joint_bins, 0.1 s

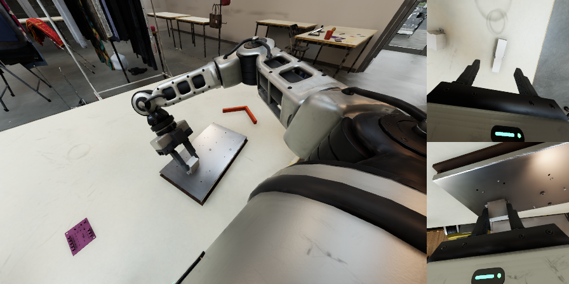R joints 93 37 -109 97 -65 98 44, 342 -185 58, -56 -13 -82, 22 -97 0, 37. L joints 104 77 -107 96 -87 86 2, 414 435 94, 0 0 -100, 28 96 0, 75. Torso joints 311. Base. Head -43 46. Camera 99 -55 425, 51 -48 -72, -69 -73 0

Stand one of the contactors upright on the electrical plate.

127 128 128 128 128 128 128 0 128 128 128 128 128 128 128 174 128 128 128 128 128 128
